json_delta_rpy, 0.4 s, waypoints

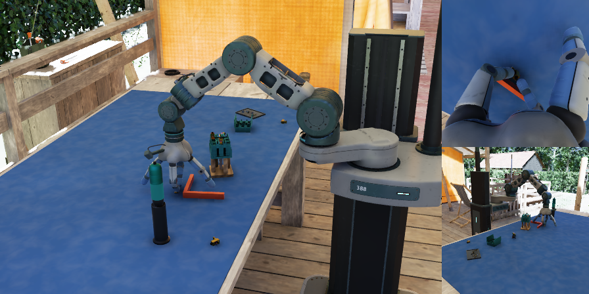R 129 -594 28, 0 0 -100, -98 -19 0, 15, tips 0 -17 157, 112 0 148, 0 17 157, -112 0 148. Base. Camera 1534 59 823, -86 -31 -40, -32 95 -3

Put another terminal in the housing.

{"arm": {"position": {"x": 0.1, "y": 0.9, "z": 0.2}, "rotation": {"roll": 0.5, "pitch": -0.1, "yaw": 0.1}, "grip": 0.16, "thumb": {"thumb_x": 0.0, "thumb_y": -6.4, "thumb_z": 0.0}, "index": {"index_x": 11.9, "index_y": 0.0, "index_z": -8.5}, "middle": {"middle_x": 0.0, "middle_y": 4.5, "middle_z": -0.1}, "ring": {"ring_x": -11.3, "ring_y": 0.0, "ring_z": -8.9}}, "base": {"forward": -0.4, "left": 0.0, "turn_left": 0.0}}
